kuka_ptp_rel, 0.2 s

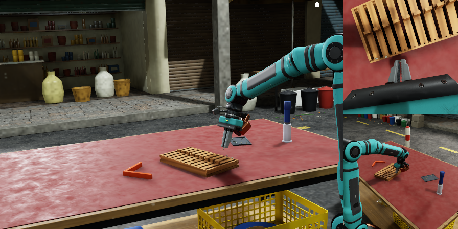R joints -2 2 113 21 66 82, 642 98 71, -1 34 -94, 100 3 0, 6. Base. Camera -666 1140 532, 85 -50 -19, -52 -85 -5

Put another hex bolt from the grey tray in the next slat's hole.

PTP_REL {A1 -0.17, A2 0.17, A3 1.28, A4 3.29, A5 0.08, A6 -3.98}
GRIP(5.1)
